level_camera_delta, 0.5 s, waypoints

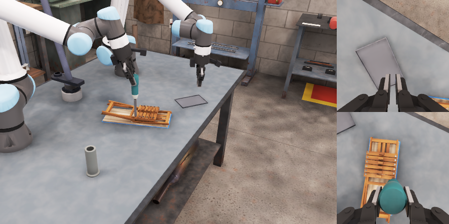R -132 544 1200, 31 95 1, -2 1 -100, 34. L 174 641 1397, -1 100 0, 4 0 -100, 8. Camera 772, 2 51 86, 100 -3 0

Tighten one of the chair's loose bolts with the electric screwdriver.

R500504500500500500466 L500500500500500500501
